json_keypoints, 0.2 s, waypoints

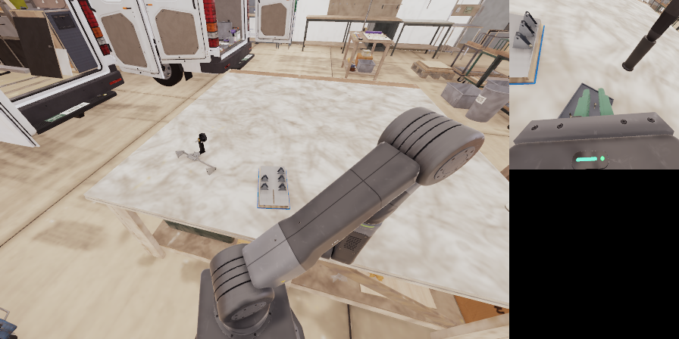R 319 -340 60, 71 -45 -54, -32 -89 33, 16. Base. Camera -88 -13 735, 73 -10 -68, -13 -99 0
{"arm": {"points": [233.9, -286.1, 125.0, 324.8, -324.6, 54.5, 313.5, -356.3, 66.3]}, "base": [0.0, 0.0, 0.000]}

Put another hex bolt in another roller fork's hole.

{"arm": {"points": [239.5, -298.6, 125.9, 324.7, -343.4, 52.0, 307.4, -373.8, 59.1]}, "base": [0.1, 0.2, 0.000]}
